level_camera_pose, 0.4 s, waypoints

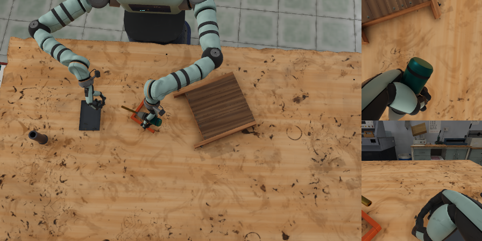R -336 1369 426, 65 74 -20, -41 12 -90, 0, tips 15 32 90, 16 43 91, 5 37 58. L -149 1320 314, -58 43 -70, -35 -90 -26, 0, tips 12 -41 100, 19 -39 102, 4 -30 97. Base. Camera 1466, 1 97 25, 100 -1 0
R416842356565574480459512410000t500500500i500500500m500500500 L463830329442543430465410474000t500500500i500500500m500500500 B500500500

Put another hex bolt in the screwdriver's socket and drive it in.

R419842356561574473456504410000t501502499i500499499 L463830329443543430465410474000t505489496i496513493m500503498
